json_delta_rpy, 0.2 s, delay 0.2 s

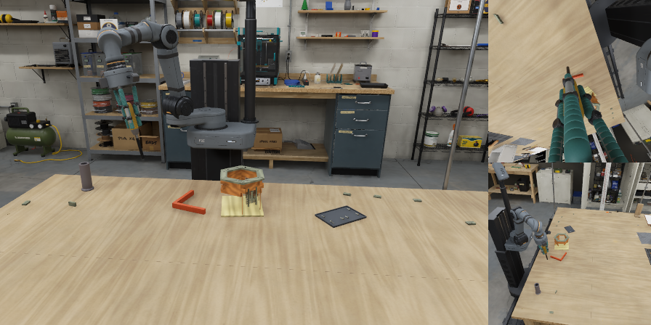R 408 -226 281, 5 21 -98, -98 -15 -9, 30. Base. Camera 1678 296 595, -94 -8 -33, -9 100 0

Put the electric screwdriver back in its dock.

{"arm": {"position": {"x": -8.5, "y": -42.4, "z": -0.4}, "rotation": {"roll": -2.2, "pitch": 1.7, "yaw": -11.6}, "grip": 0.16}}
